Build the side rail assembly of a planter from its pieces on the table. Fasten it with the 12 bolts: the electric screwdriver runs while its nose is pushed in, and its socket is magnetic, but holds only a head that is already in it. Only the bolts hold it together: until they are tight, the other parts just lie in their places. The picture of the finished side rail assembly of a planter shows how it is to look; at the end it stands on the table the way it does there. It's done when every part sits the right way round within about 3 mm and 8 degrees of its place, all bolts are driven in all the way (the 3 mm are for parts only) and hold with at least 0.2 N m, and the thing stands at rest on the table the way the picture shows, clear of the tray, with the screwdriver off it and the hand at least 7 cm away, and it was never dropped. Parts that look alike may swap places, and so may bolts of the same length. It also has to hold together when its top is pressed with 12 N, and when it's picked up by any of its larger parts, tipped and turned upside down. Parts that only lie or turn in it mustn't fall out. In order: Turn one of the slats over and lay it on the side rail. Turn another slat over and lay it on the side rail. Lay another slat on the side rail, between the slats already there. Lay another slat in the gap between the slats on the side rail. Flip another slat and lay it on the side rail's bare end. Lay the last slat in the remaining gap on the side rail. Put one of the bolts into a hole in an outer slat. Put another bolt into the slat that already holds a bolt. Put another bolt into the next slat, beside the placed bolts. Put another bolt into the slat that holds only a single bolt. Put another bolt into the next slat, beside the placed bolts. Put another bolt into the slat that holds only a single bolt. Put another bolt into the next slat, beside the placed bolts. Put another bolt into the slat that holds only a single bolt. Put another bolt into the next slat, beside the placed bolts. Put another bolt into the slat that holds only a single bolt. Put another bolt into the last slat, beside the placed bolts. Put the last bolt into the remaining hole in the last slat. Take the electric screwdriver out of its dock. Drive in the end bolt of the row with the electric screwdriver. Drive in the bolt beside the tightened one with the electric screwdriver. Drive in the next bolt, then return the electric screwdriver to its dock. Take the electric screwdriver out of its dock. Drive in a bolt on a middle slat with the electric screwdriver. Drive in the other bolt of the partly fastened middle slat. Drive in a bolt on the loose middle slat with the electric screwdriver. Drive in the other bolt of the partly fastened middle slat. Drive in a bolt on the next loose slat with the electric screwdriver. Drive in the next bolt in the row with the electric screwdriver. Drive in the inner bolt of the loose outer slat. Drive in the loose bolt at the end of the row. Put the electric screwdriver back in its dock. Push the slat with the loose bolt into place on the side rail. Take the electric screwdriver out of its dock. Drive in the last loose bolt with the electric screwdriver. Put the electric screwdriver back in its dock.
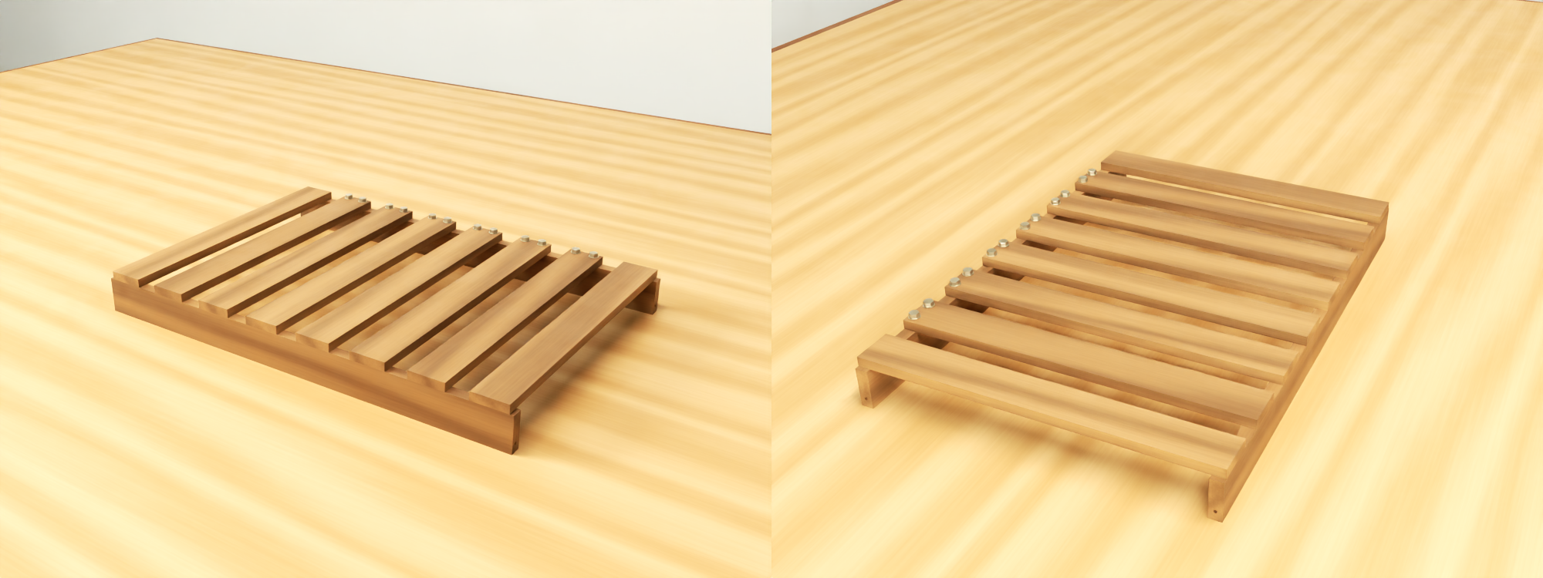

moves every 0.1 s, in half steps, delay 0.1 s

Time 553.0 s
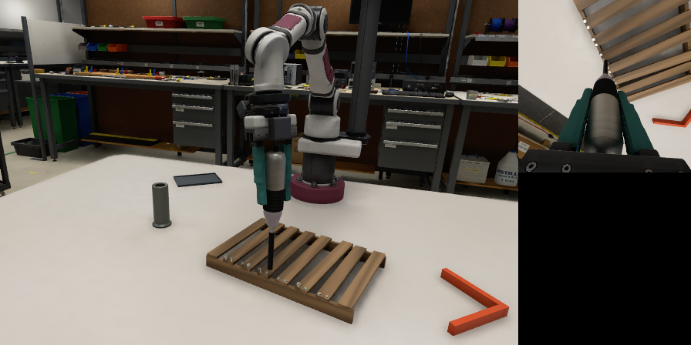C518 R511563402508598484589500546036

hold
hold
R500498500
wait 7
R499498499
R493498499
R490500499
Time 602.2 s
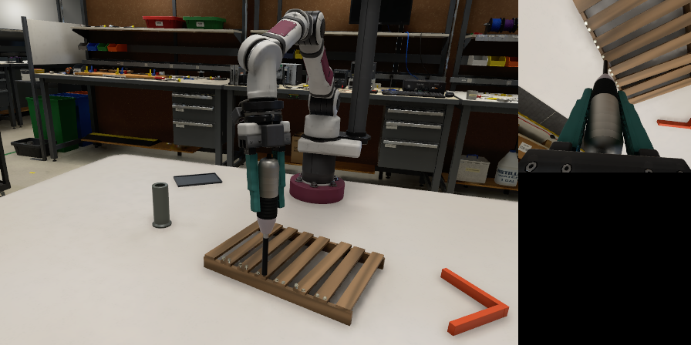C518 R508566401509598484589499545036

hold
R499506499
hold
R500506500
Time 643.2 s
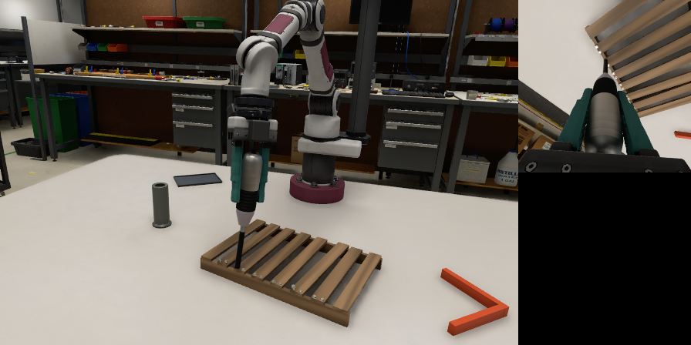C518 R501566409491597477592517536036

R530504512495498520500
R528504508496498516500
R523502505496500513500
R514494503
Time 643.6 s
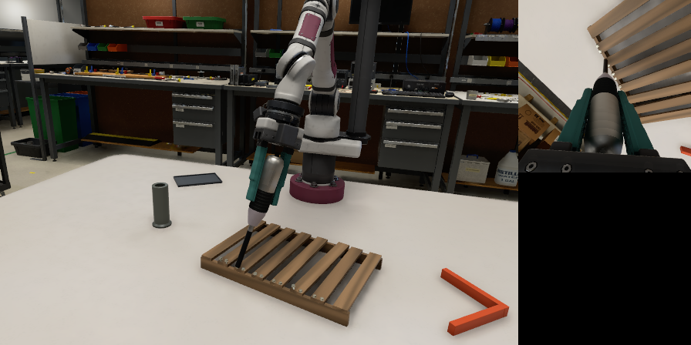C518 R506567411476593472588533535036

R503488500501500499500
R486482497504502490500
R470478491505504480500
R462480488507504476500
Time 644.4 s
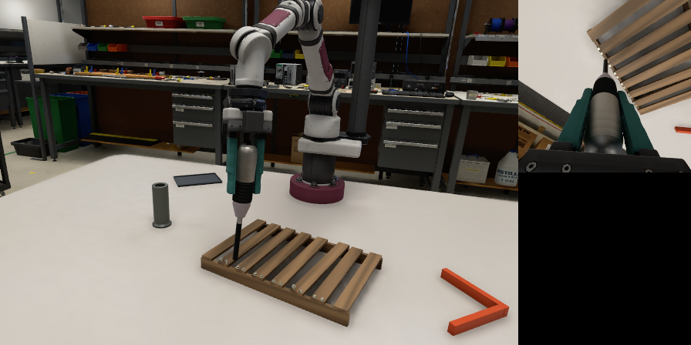C518 R495563409500598481594506533036

hold
hold
hold
hold
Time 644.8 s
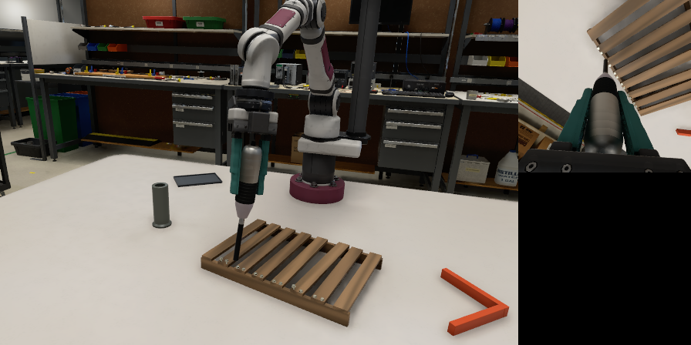C518 R498563409495598479593512534036

R500496500
hold
hold
R486498500501500493500
R469498500503502486500
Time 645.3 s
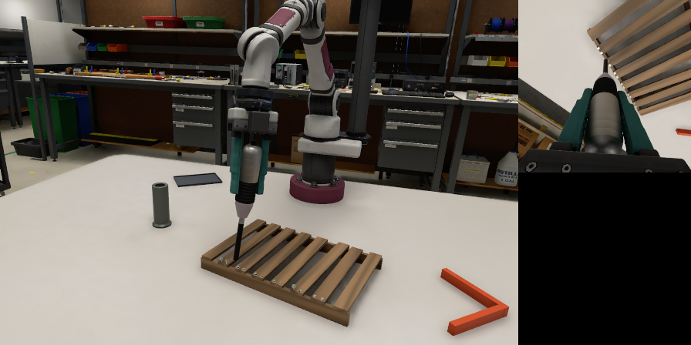C518 R496563409499598480594508534035

R466500501504504484500
R472502500503504489500
R484502499500502494500
hold
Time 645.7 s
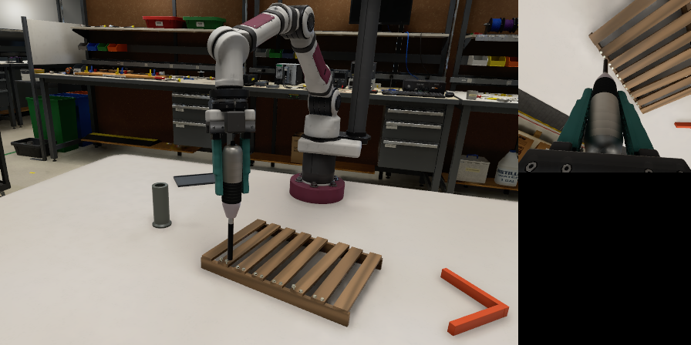C518 R491563409506598482595500532036

hold
R499496501
hold
R500498500
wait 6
R496498504
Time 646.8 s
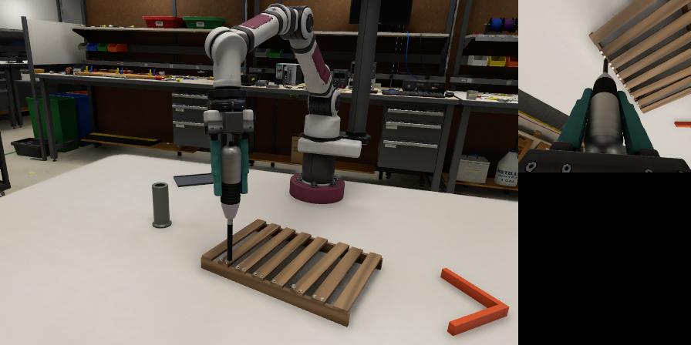C518 R491563409506598482595500532036

R492498509
R492498509
R493500504
R496500501
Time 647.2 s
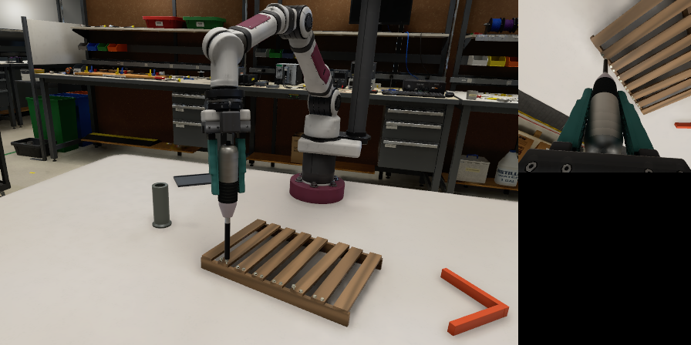C518 R490564410506598482595500532036

R499500501
R499502501
R499502501
hold
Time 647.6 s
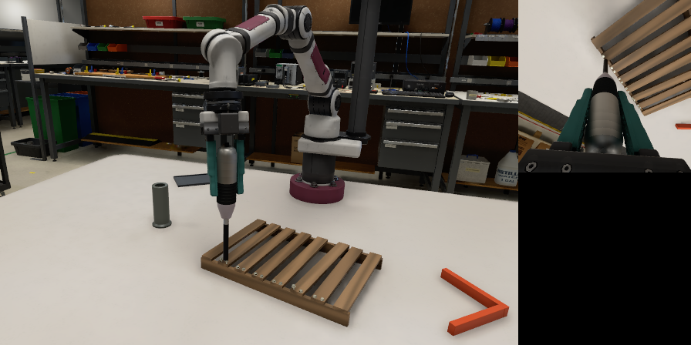C518 R489564411506598482595500532036

R500500500
hold
hold
hold
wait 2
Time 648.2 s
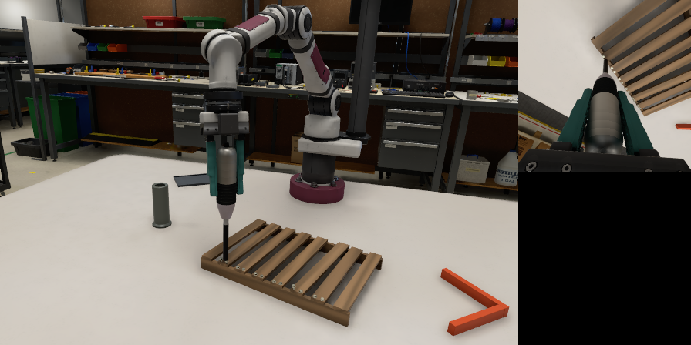C518 R489564411506598482595500532036

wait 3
R501498501
R501494501
R501492501
hold
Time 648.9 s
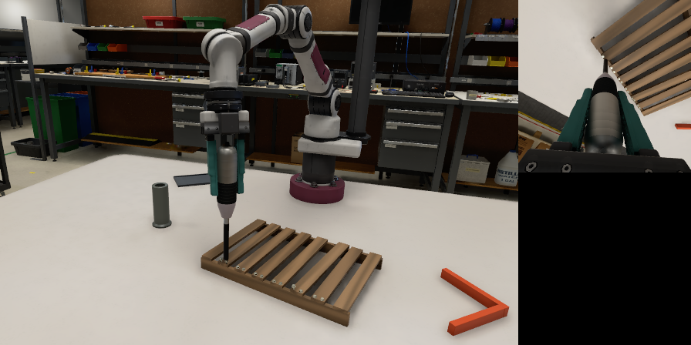C518 R490563411506598482595500532036

R503496500
R503498500
R500500500
R497502500
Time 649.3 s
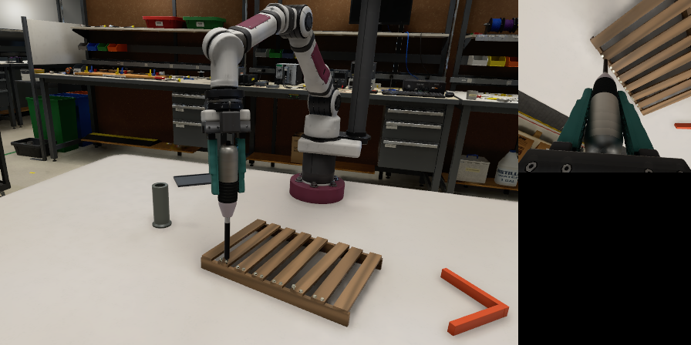C518 R490564411506598482595500532036

hold
R500500500
hold
hold
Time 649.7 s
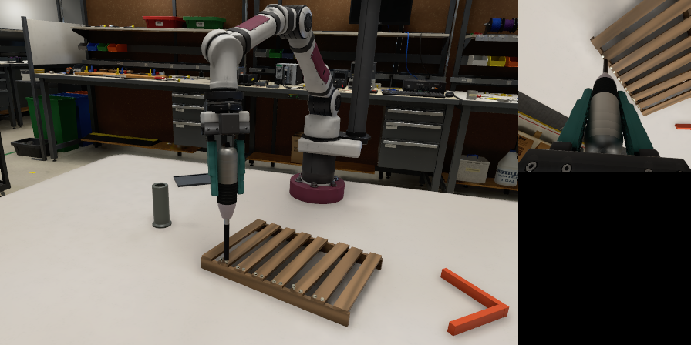C518 R490564411506598482595500532036

hold
hold
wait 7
R499498499
R499500499
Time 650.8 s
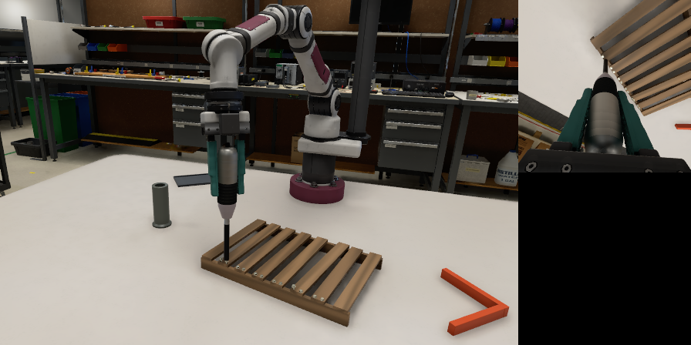C518 R490564411506598482595500532036

R500502500
hold
R503502500
hold
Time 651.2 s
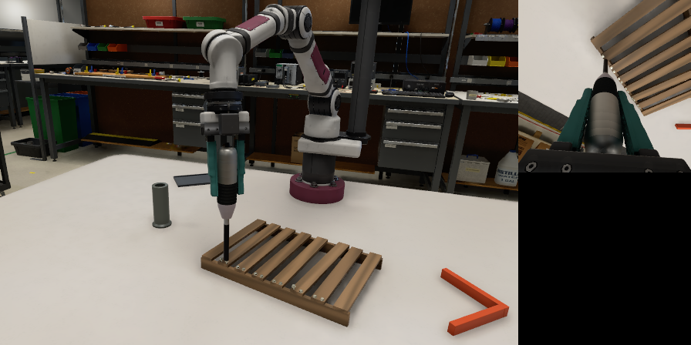C518 R490564411506598482595501532036

R500502500
hold
hold
hold
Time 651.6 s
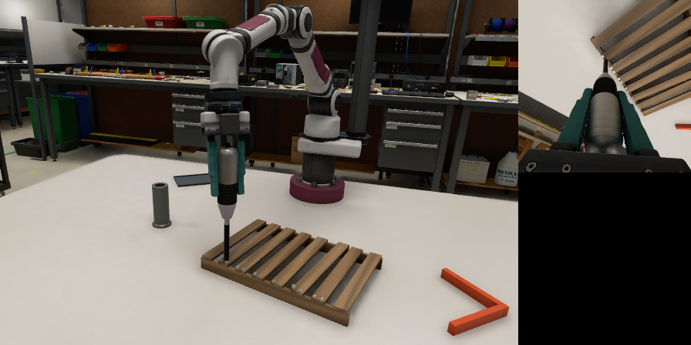C518 R490564411506598482595500532036

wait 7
R500504500
R500506500
R500508500
R500508500
R500508500
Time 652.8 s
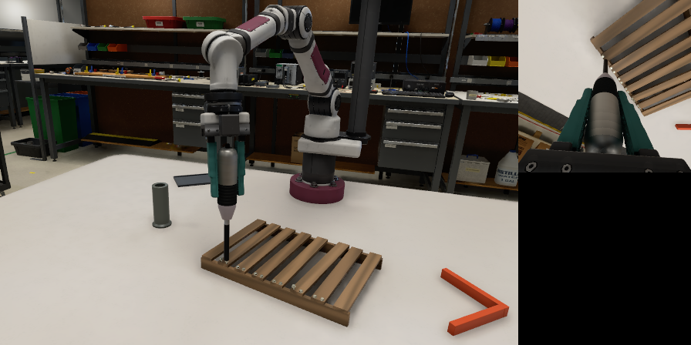C518 R490565411506598482595500532036

hold
hold
hold
R499504499
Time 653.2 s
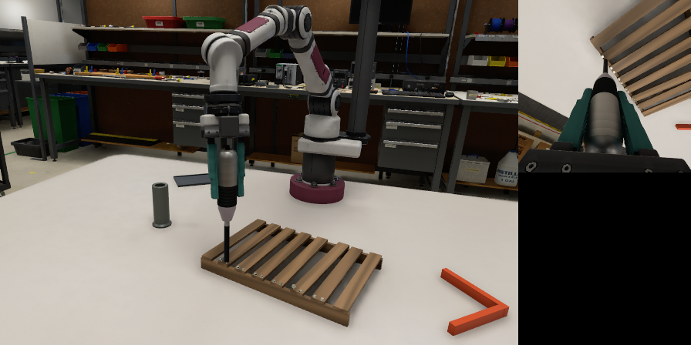C518 R490565411506598481595500532036

hold
R499504501501500501500
R499502501
R500500500
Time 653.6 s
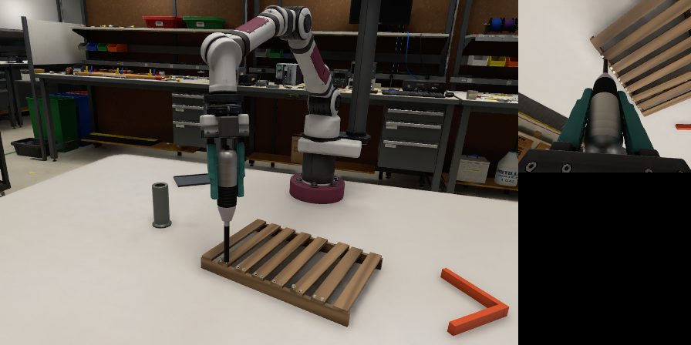C518 R490565410506598481595500532036

hold
hold
hold
hold
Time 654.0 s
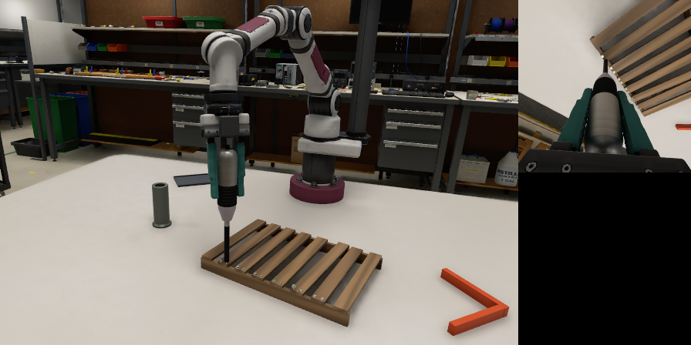C518 R490565410506598482595500532036

hold
hold
hold
hold
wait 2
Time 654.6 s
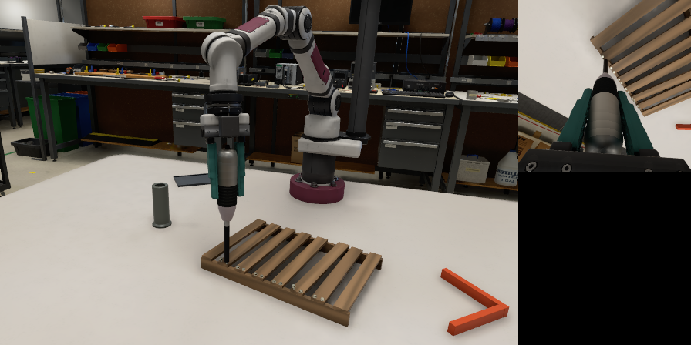C518 R490565410506598482595500532036

hold
hold
hold
hold
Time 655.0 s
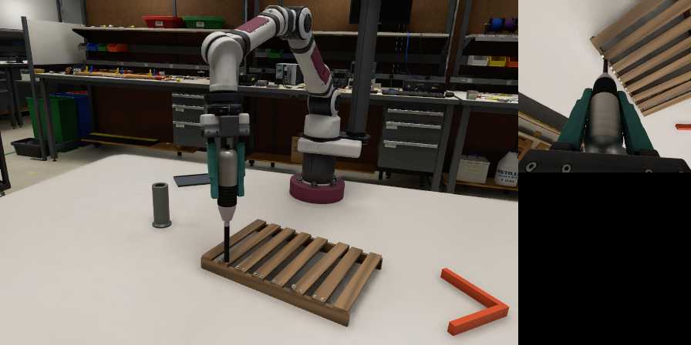C518 R490565410506598482595500532036

hold
hold
hold
hold
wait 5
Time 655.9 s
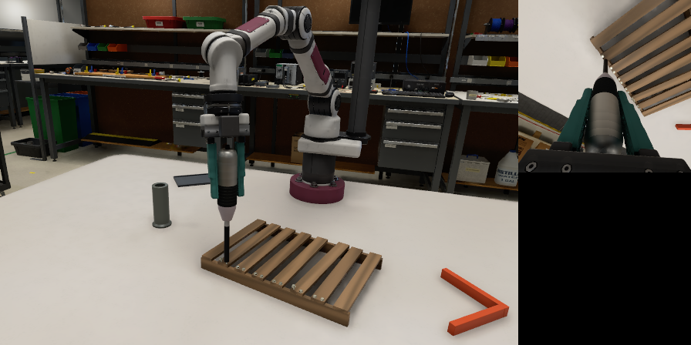C518 R490565410506598482595500532036

hold
R499496501
R500490500
hold
R499494499
hold
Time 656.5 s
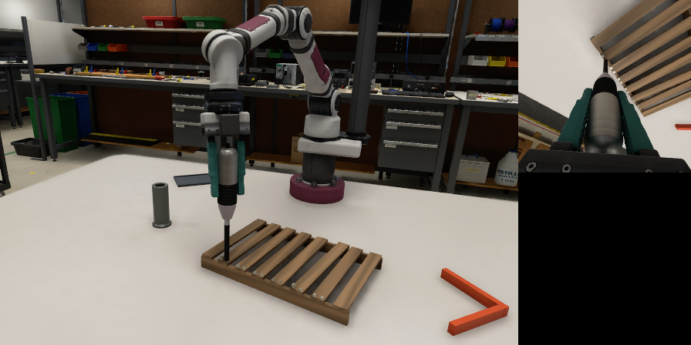C518 R490564410506598482595500532036

hold
hold
hold
hold
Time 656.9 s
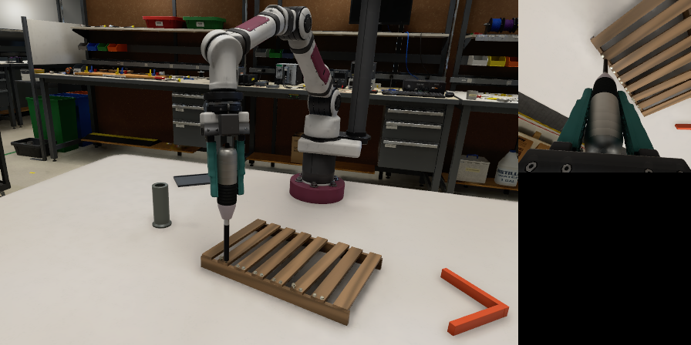C518 R490564410506598482595500532036

hold
R500496500
hold
R500498500
R500502500
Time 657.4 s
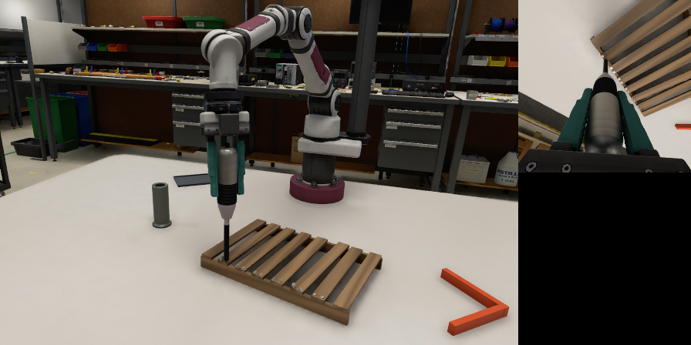C518 R490564410506598482595500532036

R500506500
R500506500
R499506501
hold
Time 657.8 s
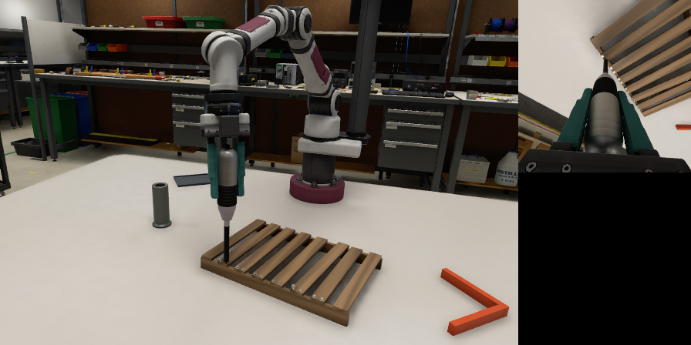C518 R490565410506598482595500532036

R499504501
R499504501
hold
hold
